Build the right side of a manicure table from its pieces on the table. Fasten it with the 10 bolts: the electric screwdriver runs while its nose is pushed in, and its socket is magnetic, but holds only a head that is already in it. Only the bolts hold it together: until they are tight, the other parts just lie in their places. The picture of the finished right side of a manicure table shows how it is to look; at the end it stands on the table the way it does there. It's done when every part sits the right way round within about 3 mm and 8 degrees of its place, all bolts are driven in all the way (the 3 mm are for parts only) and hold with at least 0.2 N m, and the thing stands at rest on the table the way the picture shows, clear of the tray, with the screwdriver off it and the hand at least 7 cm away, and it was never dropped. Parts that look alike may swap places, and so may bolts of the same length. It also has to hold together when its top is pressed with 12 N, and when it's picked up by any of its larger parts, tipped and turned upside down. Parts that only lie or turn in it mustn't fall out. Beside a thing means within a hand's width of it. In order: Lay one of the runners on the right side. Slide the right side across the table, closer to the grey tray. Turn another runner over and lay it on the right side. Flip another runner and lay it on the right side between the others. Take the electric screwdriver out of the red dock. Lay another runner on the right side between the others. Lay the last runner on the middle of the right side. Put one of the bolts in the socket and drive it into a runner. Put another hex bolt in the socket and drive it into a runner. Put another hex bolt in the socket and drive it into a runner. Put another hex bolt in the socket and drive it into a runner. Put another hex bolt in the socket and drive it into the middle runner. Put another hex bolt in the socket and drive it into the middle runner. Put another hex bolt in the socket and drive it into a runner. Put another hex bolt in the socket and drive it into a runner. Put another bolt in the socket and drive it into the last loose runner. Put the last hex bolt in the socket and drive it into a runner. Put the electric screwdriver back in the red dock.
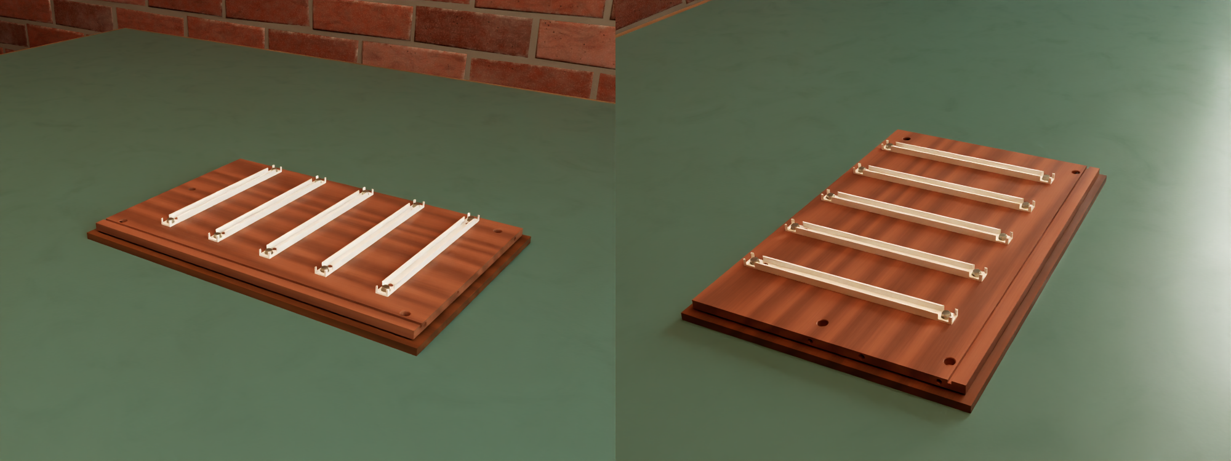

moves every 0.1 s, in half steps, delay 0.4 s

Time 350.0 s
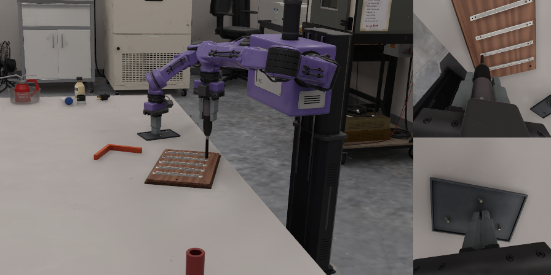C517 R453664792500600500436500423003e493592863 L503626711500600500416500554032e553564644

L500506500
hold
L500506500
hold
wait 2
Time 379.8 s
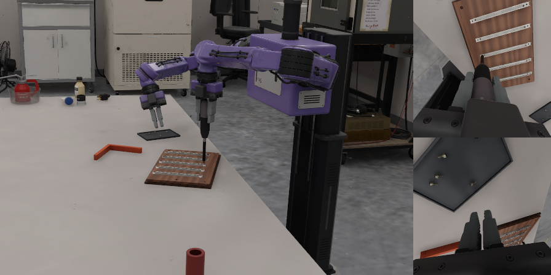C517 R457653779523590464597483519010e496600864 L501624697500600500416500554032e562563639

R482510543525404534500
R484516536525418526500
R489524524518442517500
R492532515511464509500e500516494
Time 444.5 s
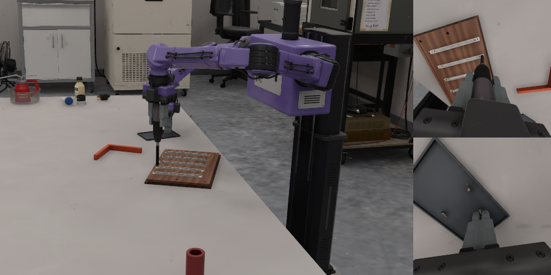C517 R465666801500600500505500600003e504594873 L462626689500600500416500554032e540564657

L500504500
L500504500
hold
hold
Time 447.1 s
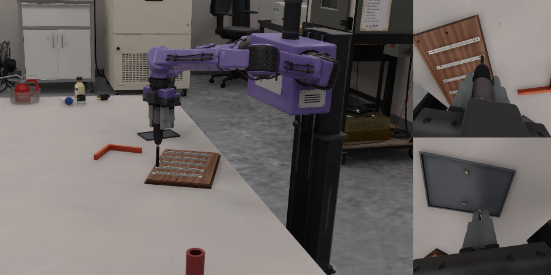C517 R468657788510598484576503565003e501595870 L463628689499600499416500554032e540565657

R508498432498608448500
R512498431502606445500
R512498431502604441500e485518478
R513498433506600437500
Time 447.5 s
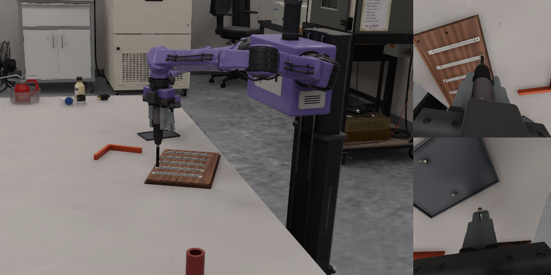C517 R470656776519594470598482507003e498598866 L463628689499600499416500554032e540565657

R510498432509598434500
R510498432510596430500e485518473
R510498432513594427500
R510496432514590424500
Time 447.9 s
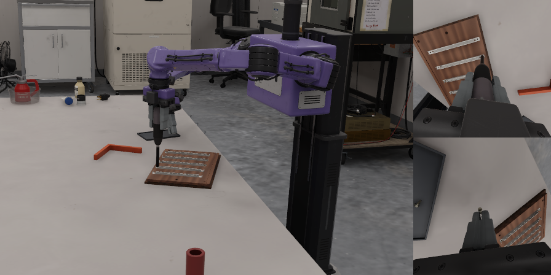C517 R472656765527586457573453451003e495601862 L463628689499600499416500554032e540566657

R509496434517586421500e485516471
R509494434519584419500
R509496434519580414500
R509496436521576414500e486516469
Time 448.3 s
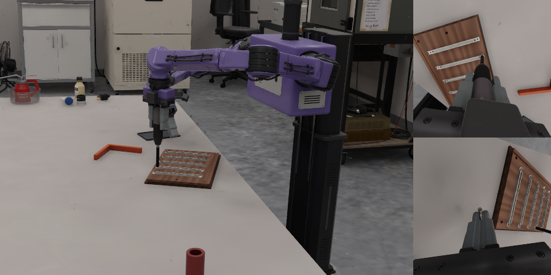C517 R474656753535577446513439422003e492604857 L463629689499600499416500554032e540565657

R510500438521570414500
R510506445521562420500 L500510500
R507518454517548434500
R504526467513534454500e497520478
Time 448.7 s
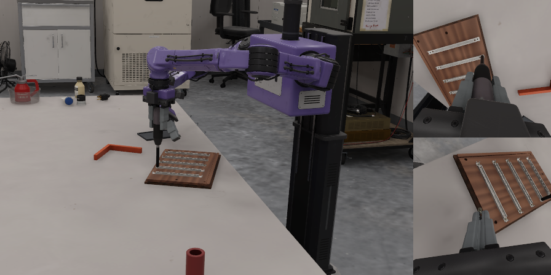C517 R476655742542565436449459425003e489606852 L463629689499600499416500554032e540565657

R502528480506518473500
R501524491
R501516497501504496500
hold
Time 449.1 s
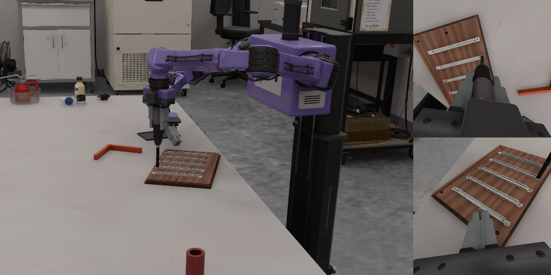C517 R478657734545555430418494443003e488609847 L463629689499600500416500554032e540566656

hold
hold
hold
hold
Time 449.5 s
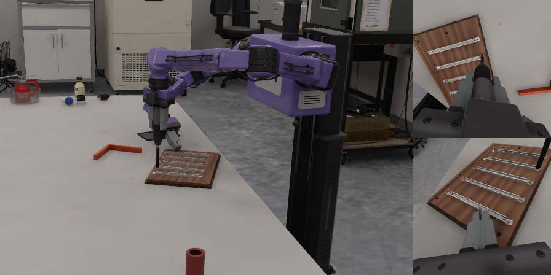C517 R478660733545553428416500446003e488611846 L463629689499600499416500554032e540566656

hold
hold
hold
hold
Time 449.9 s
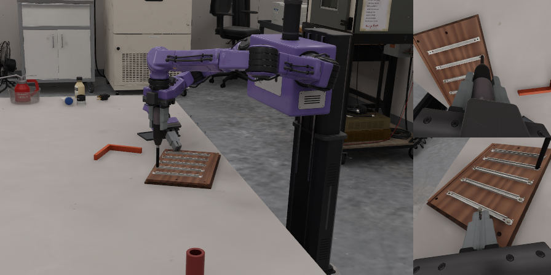C517 R478660733545553428415500447003e488611846 L463629689499600500416500554032e540566656

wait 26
L499504498502496499500
L497498499502494499500
L497492499502494499500
L497490499500496500500
L499486498
L501476502500498500500
R500502500 L503464510
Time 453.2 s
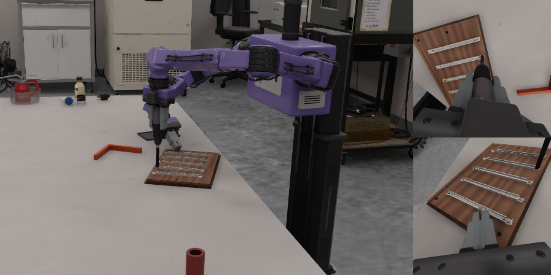C517 R478660733545553428415500447003e488611846 L463628689500600500415500552032e540565657

R498498501 L506458525
R497486503497500499500 L511452549
R493470511492500496500 L517450574500502500500
R489448524482498491500 L522444598
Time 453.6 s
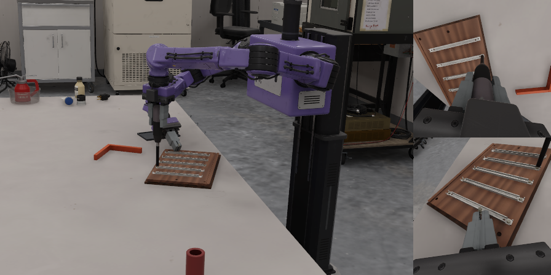C517 R478660733545553428415500447003e488611846 L463625690500600500414500551032e540564657

R484434536474498485500e518500532 L524442612500502500500
R480430544469500480500 L527440619500502500500
R481436546469500480500 L527438619500502500500
R484452534474500485500 L529438621500504500500
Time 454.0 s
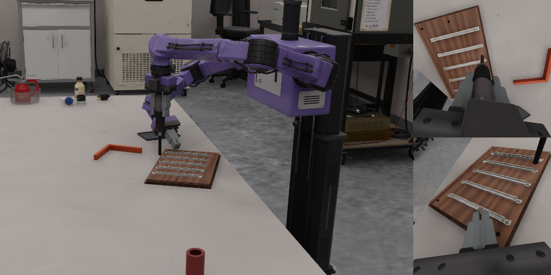C517 R477656734546549427415500447003e489610848 L465617700500600500414500551032e539559660

R491470519482498491500 L531438620
L529442613
R501496502 L525448601
L518460578
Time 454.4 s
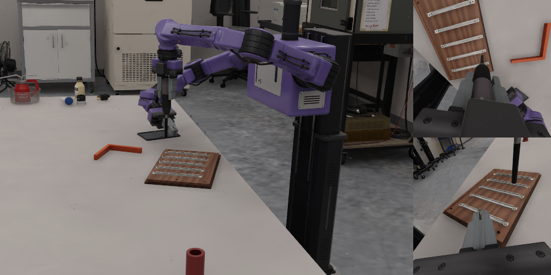C517 R473645741551532420415500447003e492610853 L469607720500600500415500552032e536554669

L512470553502502499500
L506482527
hold
hold
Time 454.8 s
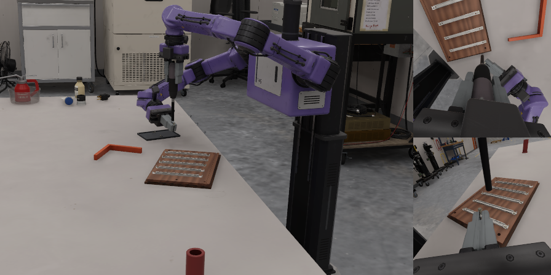C517 R473643742552527419416499446003e492610853 L473598738500600500415500553032e533549680

hold
hold
hold
hold
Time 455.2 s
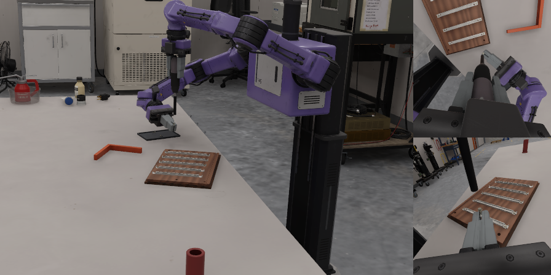C517 R473643742552527419416499446003e492610853 L474596741500600501416500554032e533548682

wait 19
L503502501
L503508501
L501518502
L500526500
L500530500
L500530500
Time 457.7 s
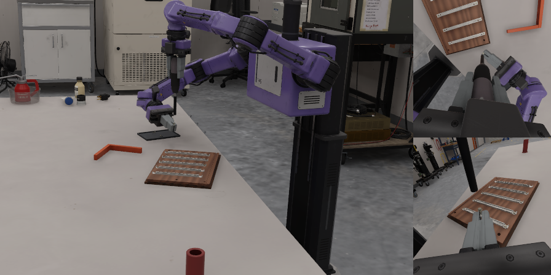C517 R473643742552527419416499446003e492610853 L474597742500600501416500554032e532548682

L501526502e492520494
L501520502
L500514500
L500510500
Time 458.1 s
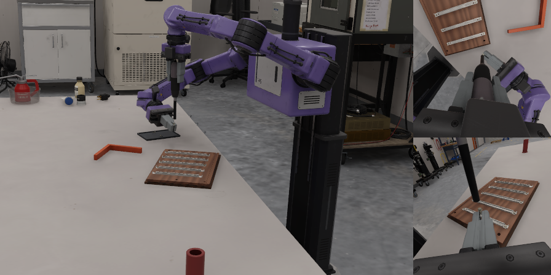C517 R473643742552528419416499446003e492610853 L474602742500600501416500554032e532551681

L500508500
R502496499499500498500
R502496499492500494500
R501494497482500489500
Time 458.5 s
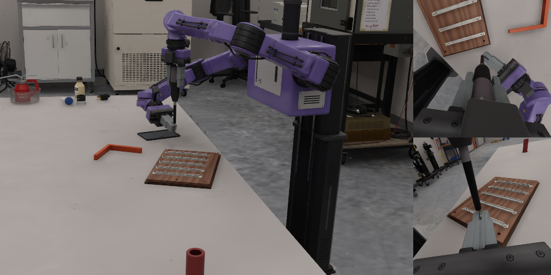C517 R473644742552528419416500446003e492610853 L474605742500600501416500554032e531553680

R503496497474500485500
R503496495471502482500e515538487
R503496495469502482500
R503496495469500482500
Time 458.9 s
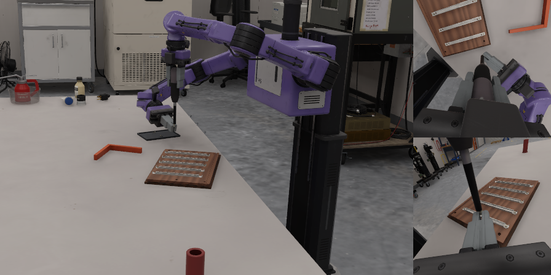C517 R473644742553524418416500446003e492611853 L474605742500600501416500554032e531553680

R503496495469500482500 L502502499501500502500
R503494495471500482500
R503496497477500486500
L500502500
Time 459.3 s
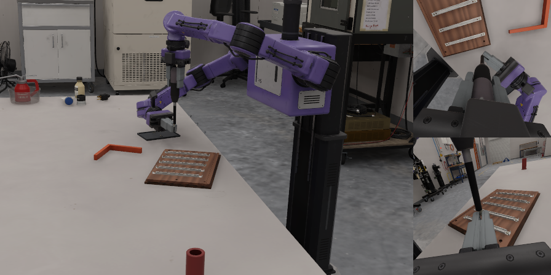C517 R473644742554505416416500446003e495617851 L473605742500600500416500554032e530553680

R502498499503500503500 L500506500
R500498500518500511500 L500510500
R499500503521500512500 L502510499
hold
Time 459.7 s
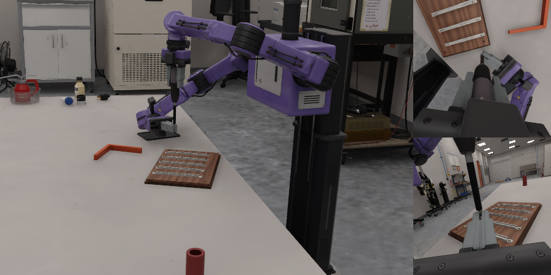C517 R474643741554489416416499446003e496622847 L474605742500600500416499554032e531553680

hold
L503504501
hold
L501504504
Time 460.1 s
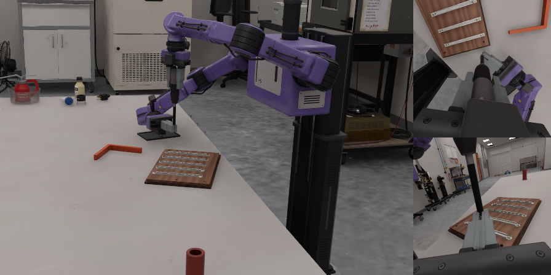C517 R473644742554500416416499446003e495618850 L473606742499600500416499554032e530554680

hold
L499502503
L498502501
L497502499
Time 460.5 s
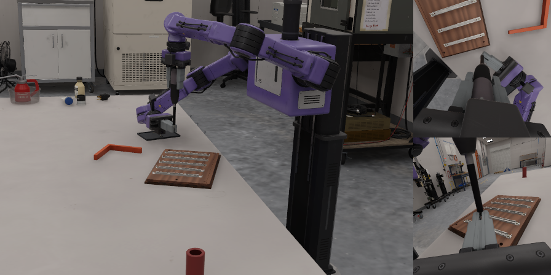C517 R473644742554501416416499446003e495618850 L473606742499600500416499554032e530554680

L499502496
hold
L502500499
L503496501
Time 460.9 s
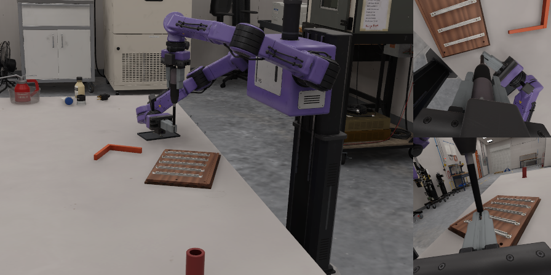C517 R473644742554501416416500446003e495618850 L473606742500600500416500554032e530554680

L503494503
hold
hold
hold
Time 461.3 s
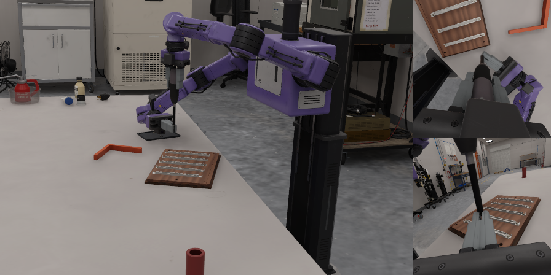C517 R473644742554501416416500446003e495618850 L473606742500600501416500554032e530554680

hold
hold
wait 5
R502500499500500500514
R502500499500500500507
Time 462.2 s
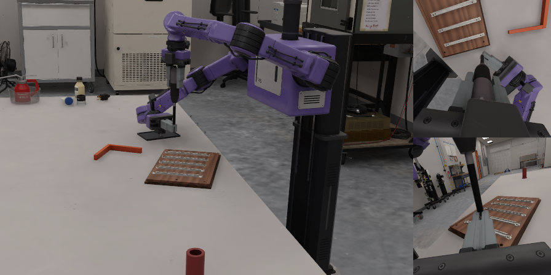C517 R473643742554500416416499446003e495618850 L473605742499600500416500554032e530553680

R502500499500500500497
L500496500
R500500500500500500497
hold
R499500503 L501496497
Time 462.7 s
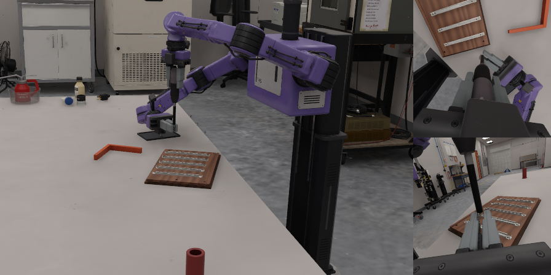C517 R474643742554500416416499446014e495618850 L473605742500600501416499554032e530554680

R493500513 L506494492
R486502523501500504500e504500507 L511492482
R480506536498500515500 L520492464
R478510543495500531500 L527498445
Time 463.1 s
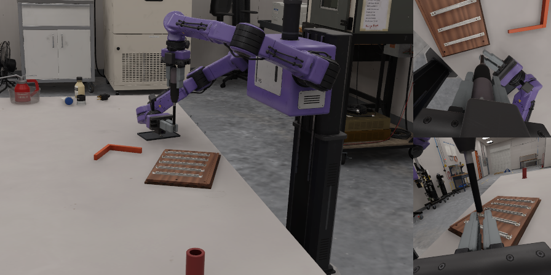C517 R474643742554500416416499446011e495618850 L473605742500600501416499554032e530553680

R483510541488496556500 L536508422
R490510535485492580500e508484525 L542520405
R496508528480486598500 L548526391
R499510530479480607500 L552528383
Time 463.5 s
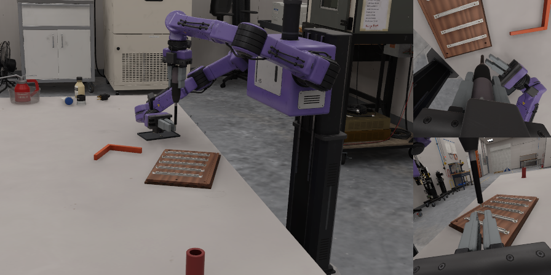C517 R471644747554503416416493446011e495617852 L476605737499600501416499554032e533553675

R497512532478474612500 L552530379
R496512535478468612500 L552534377
R494512535480460609500e498458526 L554534376
R494510535482454608500 L554534378
